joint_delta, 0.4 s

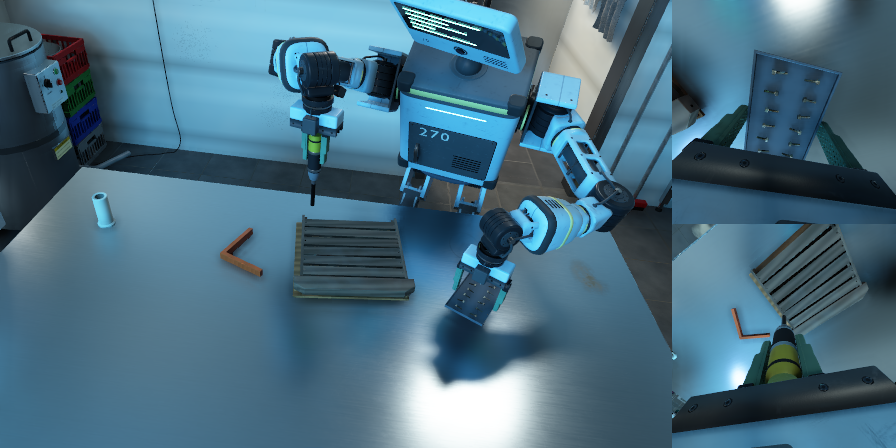R joints 142 39 -90 81 105 -106 43, 560 -260 332, 0 0 -100, 0 100 0, 32. L joints 105 33 -79 87 78 -92 37, 571 185 72, 0 0 -100, 25 97 0, 96. Torso joints 371. Base. Camera 1493 109 937, -74 -24 -63, -36 93 7

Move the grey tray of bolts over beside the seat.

R501501501502501500501482 L460499489487469538491479 B500500500
